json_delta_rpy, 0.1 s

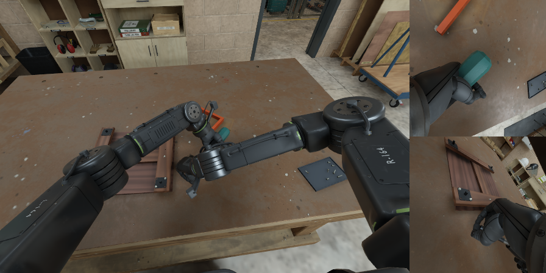R 429 12 41, -1 -1 -100, 73 68 -1, 0, tips 15 34 90, 16 44 91, 5 37 55, -8 35 49, -18 34 44. L 505 -144 71, -63 -71 -31, -44 0 90, 0, tips 14 -39 97, 18 -20 93, 6 -34 63, -8 -32 62, -19 -31 60. Base. Camera 133 -10 594, 65 -8 -76, -12 -99 0

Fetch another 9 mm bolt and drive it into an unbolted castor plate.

{"right": {"position": {"x": 1.2, "y": -1.0, "z": 0.2}, "rotation": {"roll": -1.0, "pitch": -0.9, "yaw": -0.1}, "index": {"index_x": 0.0, "index_y": -1.1, "index_z": -0.8}, "middle": {"middle_x": 0.0, "middle_y": 1.0, "middle_z": -1.3}, "ring": {"ring_x": -0.1, "ring_y": 0.2, "ring_z": -1.0}}, "left": {"index": {"index_x": -0.3, "index_y": 0.5, "index_z": -1.3}}}
